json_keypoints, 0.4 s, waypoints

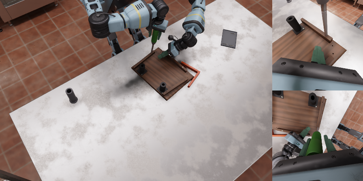R 444 -67 953, -4 -3 -100, -84 -54 5, 42. L 492 -44 792, -35 -69 -63, -69 65 -33, 0. Base. Camera 1117 -696 1961, -39 29 -88, 59 81 1
{"right": {"points": [448.6, -64.1, 1072.6, 469.8, -50.5, 951.2, 417.3, -84.1, 954.3]}, "left": {"points": [533.8, 39.1, 867.4, 484.9, -37.6, 788.4, 498.6, -50.5, 795.1]}, "base": [0.0, 0.0, 0.000]}

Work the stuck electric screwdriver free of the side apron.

{"right": {"points": [451.0, -64.2, 1068.6, 453.9, -61.7, 948.1, 435.1, -73.7, 949.5]}, "left": {"points": [532.5, 37.9, 856.4, 483.9, -37.2, 775.7, 497.7, -50.4, 782.2]}}
